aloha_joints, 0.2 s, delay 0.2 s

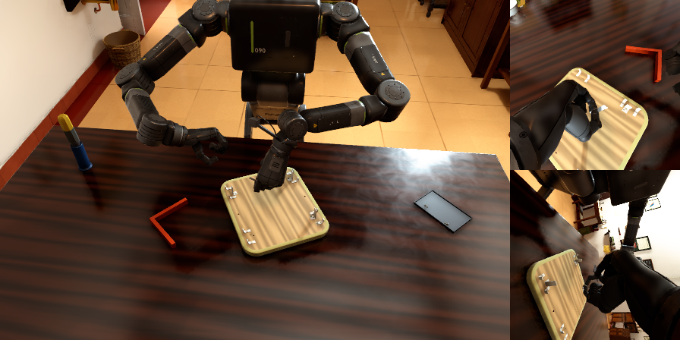R joints 58 42 -56 82 126 -84 -121, 450 -120 182, 19 60 -78, -79 56 24, 6, tips 17 32 106, 18 62 108, 6 43 74, -10 40 65, -22 39 59. L joints 69 27 -82 97 58 -63 75, 468 -13 107, -30 -35 -88, -95 10 29, 0, tips 17 -39 106, 19 -50 108, 6 -45 63, -10 -43 56, -22 -41 51. Torso joints 307. Base. Camera 1299 78 943, -73 -8 -68, -11 99 -1
[1.204, 0.478, -1.430, 1.692, 1.016, -1.104, 1.312, 0.00, 0.017, -0.039, 0.106, 0.019, -0.050, 0.108, 0.006, -0.045, 0.063, -0.010, -0.043, 0.056, -0.022, -0.041, 0.051, 1.020, 0.735, -0.981, 1.438, 2.196, -1.467, -2.112, 0.06, 0.017, 0.032, 0.106, 0.018, 0.062, 0.108, 0.006, 0.043, 0.074, -0.010, 0.040, 0.065, -0.022, 0.039, 0.059, 0.307, 0.000, 0.000, 0.000]

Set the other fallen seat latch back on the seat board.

[1.139, 0.512, -1.370, 1.683, 1.149, -0.851, 1.110, 0.00, 0.018, -0.045, 0.103, 0.020, -0.045, 0.105, 0.006, -0.045, 0.063, -0.010, -0.043, 0.056, -0.021, -0.041, 0.051, 0.990, 0.650, -0.955, 1.386, 2.201, -1.476, -2.264, 0.06, 0.018, 0.032, 0.106, 0.018, 0.062, 0.107, 0.006, 0.043, 0.074, -0.010, 0.040, 0.065, -0.021, 0.039, 0.059, 0.307, 0.000, 0.000, 0.000]
